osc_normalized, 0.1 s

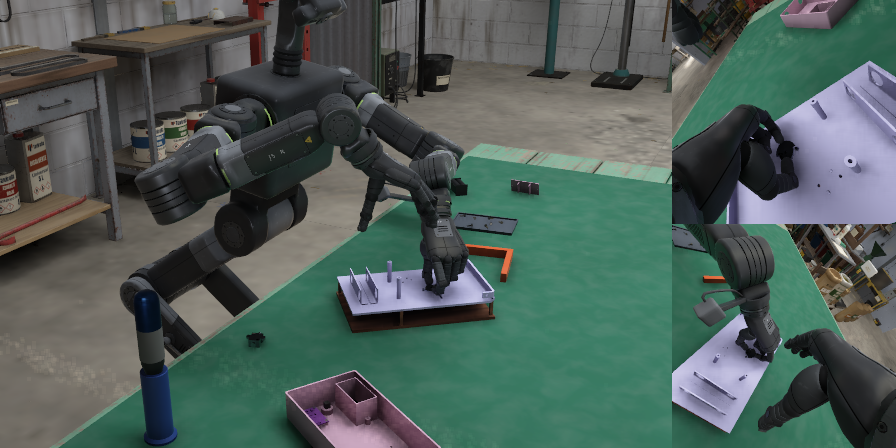R 475 -316 201, 0 0 -100, 71 71 0, 96, tips 15 -12 123, 21 106 124, 4 106 125, -13 107 122, -28 104 102. L 516 -229 38, -2 -5 -100, -67 74 -3, 13, tips 17 -27 107, 18 -65 108, 6 -45 63, -10 -43 56, -22 -42 51. Base. Camera 1040 -1515 719, -46 81 -37, 87 49 -1

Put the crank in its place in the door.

[0.000, 0.000, 0.000, 0.000, 0.000, 0.000, -1.00, 0.000, 0.000, 0.000, 0.000, 0.000, 0.000, 0.000, 0.000, 0.000, 0.000, 0.000, 0.000, 0.000, 0.000, 0.000, 0.000, 0.000, 0.000, 0.000, 0.000, 0.000, 0.68, 0.000, 0.007, 0.000, 0.000, 0.000, 0.000, 0.000, 0.000, 0.000, 0.000, 0.000, 0.000, 0.000, 0.000, 0.000, 0.000, 0.000, 0.000]
